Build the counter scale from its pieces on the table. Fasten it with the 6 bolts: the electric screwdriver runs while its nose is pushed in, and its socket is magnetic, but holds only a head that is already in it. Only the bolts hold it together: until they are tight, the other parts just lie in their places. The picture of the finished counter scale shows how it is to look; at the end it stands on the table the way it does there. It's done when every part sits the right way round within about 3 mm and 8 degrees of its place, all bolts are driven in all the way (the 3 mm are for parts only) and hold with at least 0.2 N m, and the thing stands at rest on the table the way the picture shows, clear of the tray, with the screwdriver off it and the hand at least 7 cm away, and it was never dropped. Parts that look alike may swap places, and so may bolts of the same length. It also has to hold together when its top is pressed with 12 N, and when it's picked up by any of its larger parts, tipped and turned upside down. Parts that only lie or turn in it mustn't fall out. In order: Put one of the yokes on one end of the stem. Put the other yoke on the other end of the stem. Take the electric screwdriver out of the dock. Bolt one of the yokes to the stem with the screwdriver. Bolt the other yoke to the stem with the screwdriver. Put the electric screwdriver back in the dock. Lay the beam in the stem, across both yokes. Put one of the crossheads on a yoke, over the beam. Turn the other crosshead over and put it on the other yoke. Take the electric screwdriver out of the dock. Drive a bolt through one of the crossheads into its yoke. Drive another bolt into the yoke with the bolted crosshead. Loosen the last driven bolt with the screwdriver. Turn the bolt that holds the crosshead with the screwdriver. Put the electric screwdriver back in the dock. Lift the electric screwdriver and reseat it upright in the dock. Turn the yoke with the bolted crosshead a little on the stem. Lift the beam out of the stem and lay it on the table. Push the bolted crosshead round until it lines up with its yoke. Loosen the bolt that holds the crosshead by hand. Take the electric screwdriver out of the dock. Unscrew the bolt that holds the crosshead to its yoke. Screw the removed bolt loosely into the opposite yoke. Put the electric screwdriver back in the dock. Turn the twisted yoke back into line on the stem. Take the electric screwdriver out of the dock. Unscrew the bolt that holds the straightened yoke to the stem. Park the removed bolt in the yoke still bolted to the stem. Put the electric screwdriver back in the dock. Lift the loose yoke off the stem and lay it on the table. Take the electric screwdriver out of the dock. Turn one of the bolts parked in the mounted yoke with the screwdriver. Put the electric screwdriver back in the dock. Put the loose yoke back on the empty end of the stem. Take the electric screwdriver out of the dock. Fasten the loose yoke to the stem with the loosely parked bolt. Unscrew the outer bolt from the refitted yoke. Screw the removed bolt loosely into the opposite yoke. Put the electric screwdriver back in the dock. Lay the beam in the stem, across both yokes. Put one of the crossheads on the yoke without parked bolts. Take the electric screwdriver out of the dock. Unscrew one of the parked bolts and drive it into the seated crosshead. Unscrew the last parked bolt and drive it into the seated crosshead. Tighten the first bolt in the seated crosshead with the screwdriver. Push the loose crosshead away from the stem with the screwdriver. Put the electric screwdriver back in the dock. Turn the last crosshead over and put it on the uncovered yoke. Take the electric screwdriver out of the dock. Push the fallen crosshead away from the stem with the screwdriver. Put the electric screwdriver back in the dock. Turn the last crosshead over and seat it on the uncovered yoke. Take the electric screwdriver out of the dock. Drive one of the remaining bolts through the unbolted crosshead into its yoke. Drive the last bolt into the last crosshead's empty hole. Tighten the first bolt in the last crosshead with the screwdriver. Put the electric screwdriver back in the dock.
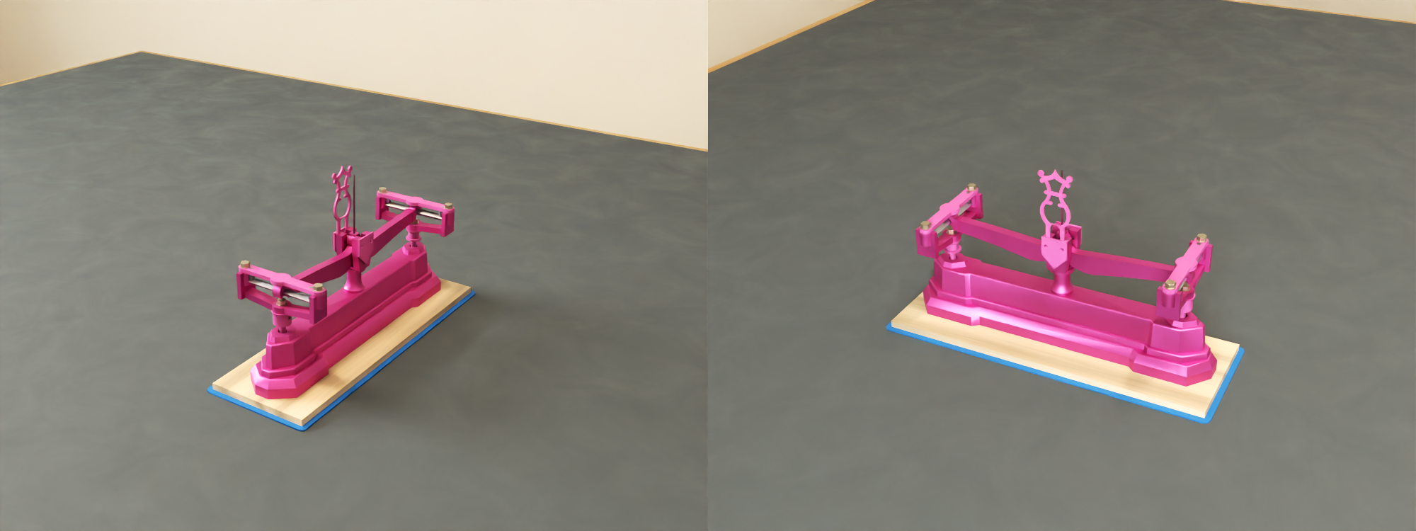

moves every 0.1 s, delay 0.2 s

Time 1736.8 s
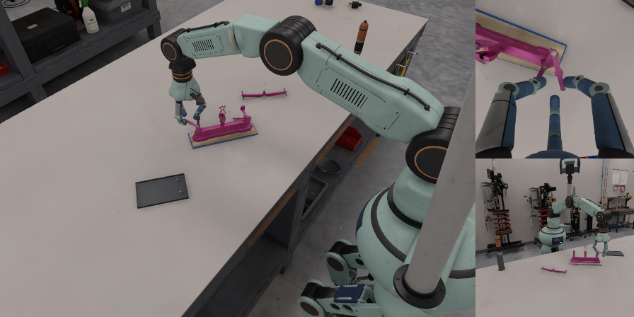C546 R456692474500600500401500486032t500476647i521512646m480512646e526604429

Ri496496499
hold
hold
hold
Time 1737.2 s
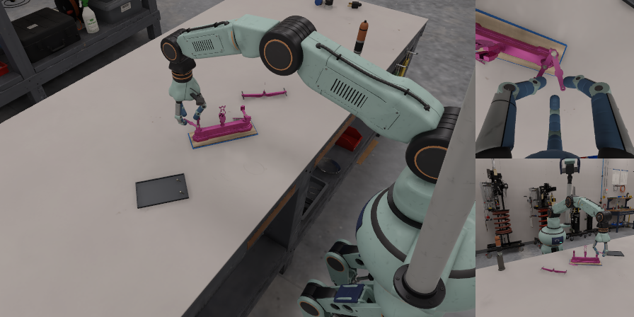C546 R456692474500600500401500486032t500476647i521512646m480512646e526604429

hold
hold
hold
hold
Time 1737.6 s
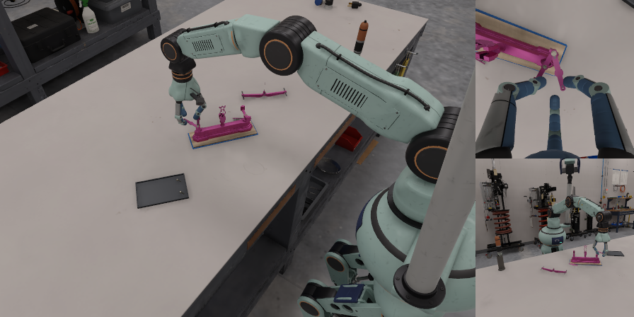C546 R456692474500600500401500486032t500476647i521512646m480512646e526604429

hold
hold
hold
Ri495496499
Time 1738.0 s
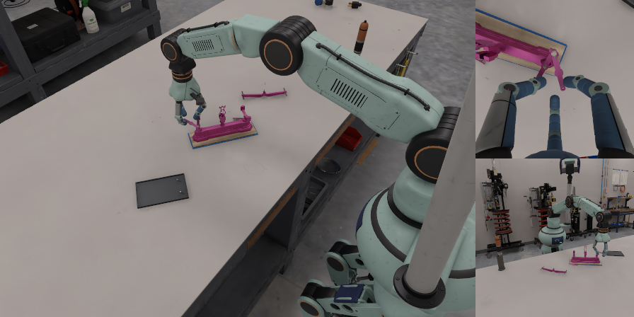C546 R456692474500600500401500486032t500476647i521512646m480512646e526604429

hold
hold
hold
hold
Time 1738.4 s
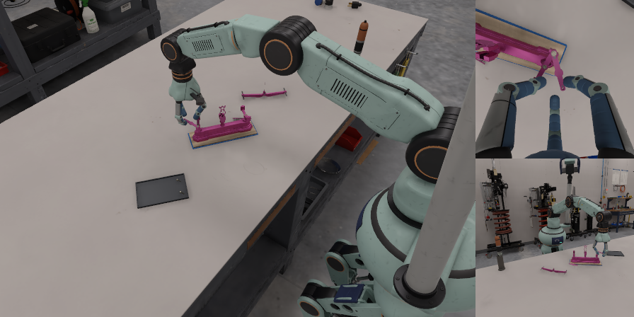C546 R456692474500600500401500486032t500476647i521512647m480512646e526604429

hold
hold
hold
hold
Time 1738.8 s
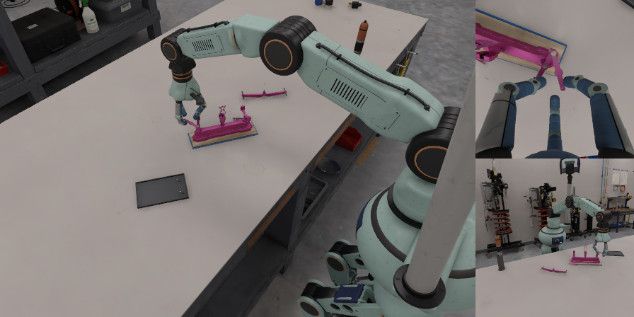C546 R456692474500600500401499486032t500476647i521512647m480512646e526604429

Ri496496498
hold
hold
hold
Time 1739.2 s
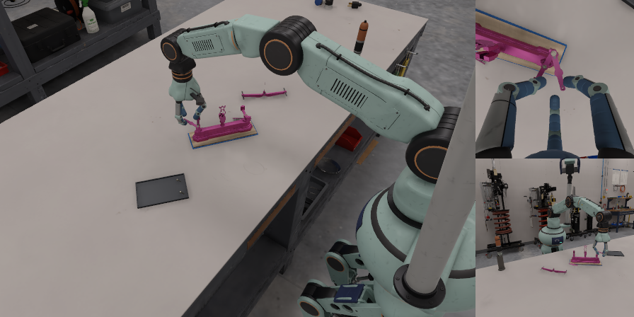C546 R456692474500600500401499486032t500476647i521512647m480512646e526604429

Ri496497497
hold
hold
hold
